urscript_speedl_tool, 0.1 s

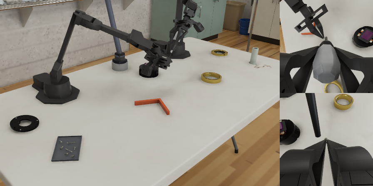R 143 583 1448, 46 74 49, 73 0 -68, 2. L 201 457 1534, -40 81 -43, -28 34 90, 33. Camera 703, 1 45 89, 100 -2 0

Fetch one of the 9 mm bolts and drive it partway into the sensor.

speedl(in_tool([-0.008, -0.047, 0.002, 0.02, 0.01, 0.01]), a=5) # right
rq_move(255) # right
speedl(in_tool([0.000, 0.000, 0.000, 0.00, 0.00, 0.00]), a=5) # left
rq_move(144) # left
